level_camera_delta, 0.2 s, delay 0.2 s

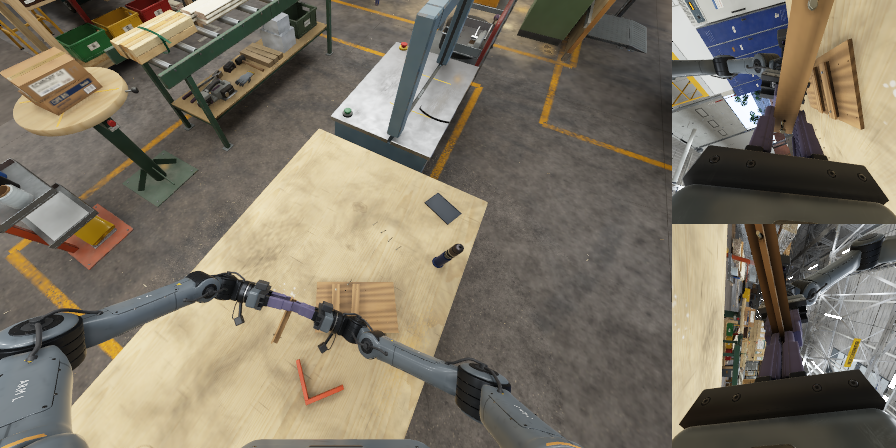R -131 768 78, -92 -23 32, 6 -89 -46, 6. L -152 762 86, 95 20 -22, -8 88 46, 28. Base. Head 0 64. Camera 930, 0 90 44, 100 0 0

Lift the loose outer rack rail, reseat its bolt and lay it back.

R492496503500500500501 L508500496499501499472 B500500500 E501500
